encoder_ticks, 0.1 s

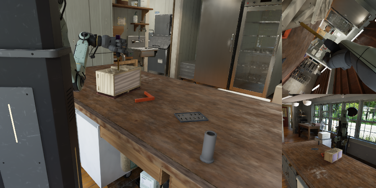R joints 1 24 105 -83 -91 -39, 540 -262 321, -57 -82 -8, 82 -57 -6, 0, tips 44 75 123, 27 49 79, 7 48 78, -13 44 72. Torso joints 576. Base. Camera -622 -312 425, 95 -3 -32, -3 -100 2
2059,2326,3244,1098,1009,1602,0,44,75,123,27,49,79,7,48,78,-13,44,72,576,0,0,2048

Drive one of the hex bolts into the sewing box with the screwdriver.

2060,2323,3235,1093,1015,1599,0,43,78,122,29,55,71,8,55,69,-14,53,66,576,0,0,2048
